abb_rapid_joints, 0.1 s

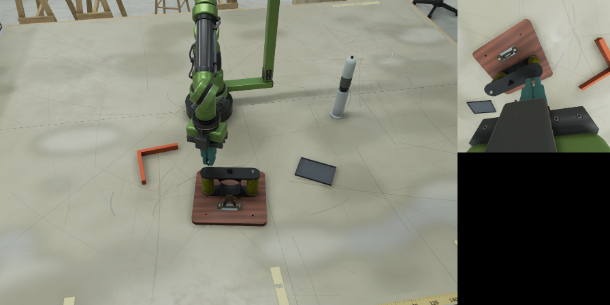R joints -1 14 -9 111 -14 64 0, 369 -40 896, 1 1 -100, -45 -89 -1, 6. Camera 1078 -95 1652, -69 11 -72, 15 99 0
MoveAbsJ [-1.0,14.0,-8.6,111.4,-13.9,64.0,0.1], vmax, fine, tool0;
g_MoveTo 6.1;

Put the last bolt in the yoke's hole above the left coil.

MoveAbsJ [-0.8,15.6,-8.7,112.0,-13.5,61.4,0.1], vmax, fine, tool0;
g_MoveTo 0.1;
